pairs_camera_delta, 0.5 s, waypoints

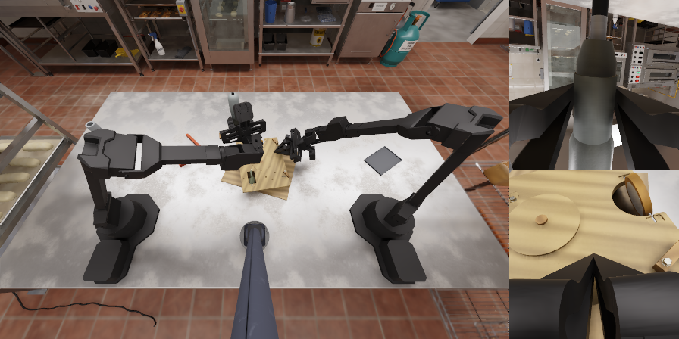R 97 -77 742, -74 26 62, 12 -86 50, 0. L -69 -189 607, -36 -72 60, -93 31 -18, 29. Head 0 60. Camera 1412, 0 -50 -87

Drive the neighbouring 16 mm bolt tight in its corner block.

R: position x=+0 y=+0 z=+0 rotation rx=-0.1 ry=-0.1 rz=+0.1 | L: position x=-2 y=+1 z=+10 rotation rx=+0.2 ry=+0.7 rz=+0.7 grip=-10
